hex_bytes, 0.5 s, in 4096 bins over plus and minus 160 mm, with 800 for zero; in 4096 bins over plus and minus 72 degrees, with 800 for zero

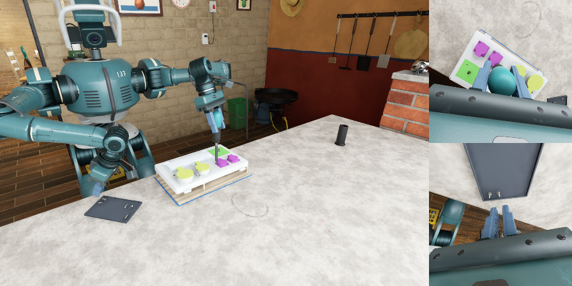R -380 477 648, -46 89 4, -8 0 -100, 9. L 9 323 803, 28 94 -19, -56 0 -83, 34. Base. Camera 530, 0 43 90, 100 1 0

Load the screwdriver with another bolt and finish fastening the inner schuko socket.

800800800800800800E957FE80A7FF800800800FF3800800800
